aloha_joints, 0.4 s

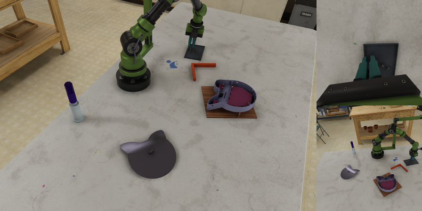R joints -42 40 31 101 -30 52 138, 147 409 29, -13 5 -99, 94 31 -10, 10. Camera 542 -841 811, -31 64 -70, 90 44 1
[-0.741, 0.691, 0.549, 1.771, -0.527, 0.908, 2.404, 0.11]

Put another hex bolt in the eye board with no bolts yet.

[-0.751, 0.712, 0.535, 1.777, -0.527, 0.870, 2.424, 0.11]
